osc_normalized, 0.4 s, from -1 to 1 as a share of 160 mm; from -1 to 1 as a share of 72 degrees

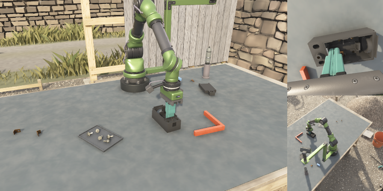R 436 -6 42, 0 0 -100, -100 -5 0, 0. Camera 1104 -386 493, -84 33 -43, 37 93 -1

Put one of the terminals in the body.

[-0.001, 0.000, -0.003, 0.000, 0.000, 0.000, 0.85]
